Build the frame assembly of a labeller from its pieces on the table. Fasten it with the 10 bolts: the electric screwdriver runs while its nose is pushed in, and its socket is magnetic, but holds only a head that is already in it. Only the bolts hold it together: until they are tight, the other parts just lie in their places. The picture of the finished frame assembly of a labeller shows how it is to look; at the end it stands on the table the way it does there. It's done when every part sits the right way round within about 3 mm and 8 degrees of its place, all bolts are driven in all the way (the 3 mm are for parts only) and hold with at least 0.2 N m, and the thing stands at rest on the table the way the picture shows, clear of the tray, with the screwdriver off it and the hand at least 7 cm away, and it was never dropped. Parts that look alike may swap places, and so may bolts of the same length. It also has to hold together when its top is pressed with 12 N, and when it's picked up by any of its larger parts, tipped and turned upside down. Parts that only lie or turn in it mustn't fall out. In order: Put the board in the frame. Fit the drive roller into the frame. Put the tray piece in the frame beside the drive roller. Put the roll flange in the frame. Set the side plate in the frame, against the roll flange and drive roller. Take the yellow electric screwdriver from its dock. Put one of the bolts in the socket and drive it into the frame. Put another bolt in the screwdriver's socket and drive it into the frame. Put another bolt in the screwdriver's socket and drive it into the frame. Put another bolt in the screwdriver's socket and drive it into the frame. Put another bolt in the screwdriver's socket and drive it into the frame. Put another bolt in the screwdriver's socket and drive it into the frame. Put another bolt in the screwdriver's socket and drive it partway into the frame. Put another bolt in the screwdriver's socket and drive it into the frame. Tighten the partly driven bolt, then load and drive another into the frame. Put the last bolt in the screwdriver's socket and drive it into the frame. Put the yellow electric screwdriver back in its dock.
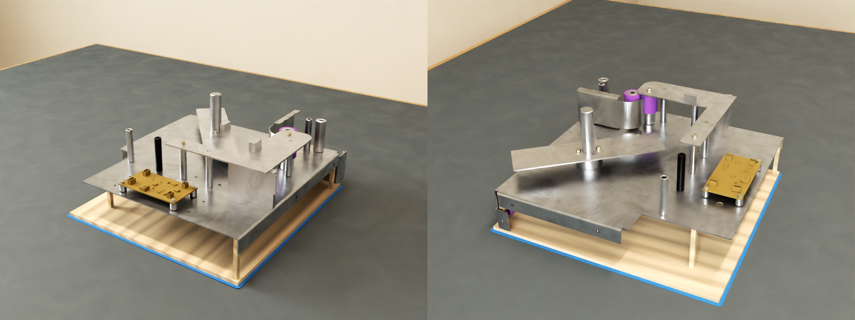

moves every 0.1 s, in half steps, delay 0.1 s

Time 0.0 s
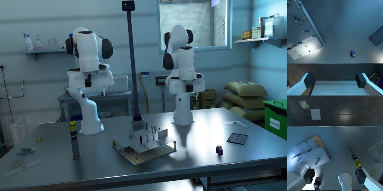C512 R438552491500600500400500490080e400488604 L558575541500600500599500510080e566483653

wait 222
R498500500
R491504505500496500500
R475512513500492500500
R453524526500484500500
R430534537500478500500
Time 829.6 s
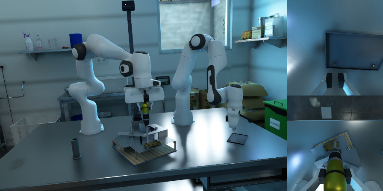C512 R498578511502600496400501490035e414495594 L640638575500600501449501414011e604494626

hold
L500500500
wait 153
L500502500500500500505
R498500500 L502508500500502500500
R498504500 L502516502500504500500
R498508498 L502524502500506500497
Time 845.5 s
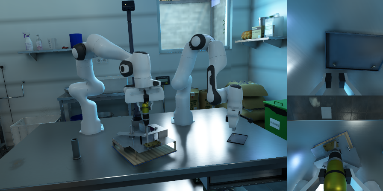C512 R498578511502600496400501490035e414495594 L640638575500600501449501414016e605494626

R498510498 L500526500
R500508500 L502518500500502500500
R500506500 L500512502500502500500
R502504502 L502512502
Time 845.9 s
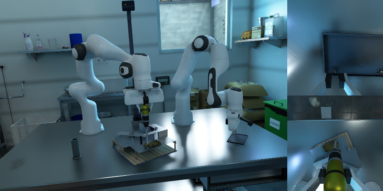C512 R498580511502600496400501490035e414496593 L640643575500600501446501416013e608497623

R500504502 L500516502
R500504502 L500512500
R498504498 L500508498
hold
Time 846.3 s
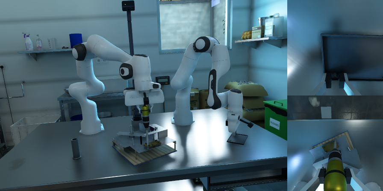C512 R498581512502600496400501490035e414496593 L641646575500600501446501416013e610499621

R498500500
hold
L500500500500500500497
L500500500500500500496
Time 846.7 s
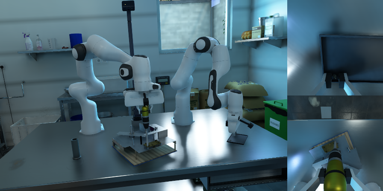C512 R498582511502600496400501490035e414496593 L641646575500600501446501416013e610499621

L500500500500500500509
L500500500500500500497
hold
L500500500500500500497
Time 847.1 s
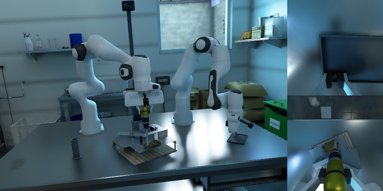C512 R498582511502600496400501490035e414496593 L641646575500600501446501416012e610499621

L500500500500500500497
L500500500500500500497
hold
hold
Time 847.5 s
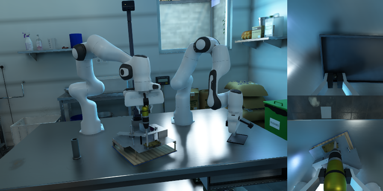C512 R498582511502600496400501490035e414496593 L641646575500600501446501416006e610499621

hold
hold
L500500500500500500509
hold
hold
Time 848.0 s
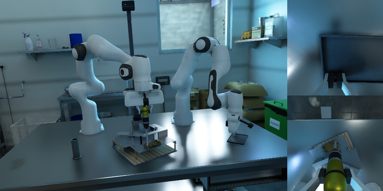C512 R498582511502600496400501490035e414496593 L641646575500600501446501416007e610499621

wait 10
L500500500500500500515
L500500500500500500506
hold
hold
hold
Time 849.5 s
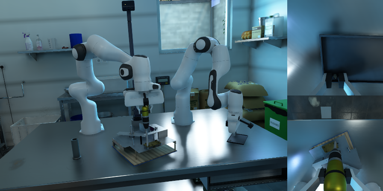C512 R498582511502600496400501490035e414496593 L641646575500600501446501416013e610499621

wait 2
L500496500
L500490500
L500478500
L498464500
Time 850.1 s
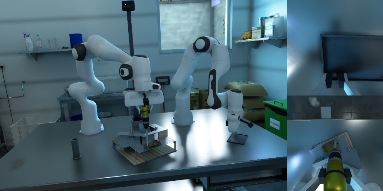C512 R498582511502600496400501490035e414496593 L641645575500600501446501416013e610499621

L500462500
L500472502
L500486502
hold
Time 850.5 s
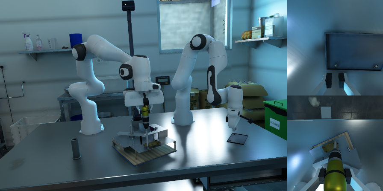C512 R498582511502600496400501490035e414496593 L641638575500600501446501416013e605494626

hold
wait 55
L500502500
L500508498
L500520498500498500500
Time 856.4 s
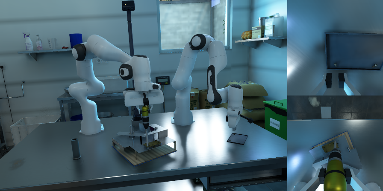C512 R498582511502600496400501490035e414496593 L641638575500600501446501416013e605494626

L500532500500496500500
L500534502
L500528500
L500518498
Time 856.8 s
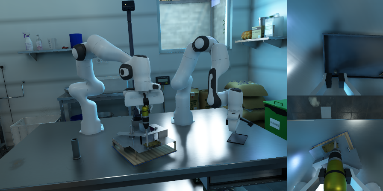C512 R498582511502600496400501490035e414496593 L641644575500600501447501415013e609498623

L500510498
hold
hold
L500500500498498500497
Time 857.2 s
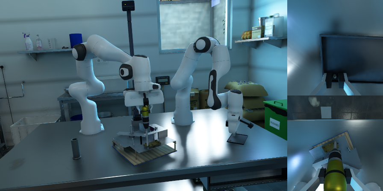C512 R498582511502600496400501490035e414496593 L641646575500600501447501415013e610499621

hold
L500500500500500500509
L500500500500500500497
L500500500500500500500
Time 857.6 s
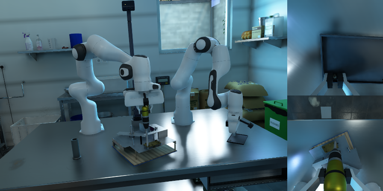C512 R498582511502600496400501490035e414496593 L641646575500600500448500415011e611499621

hold
L500500500
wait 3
L502498500
L503496496
L505494489
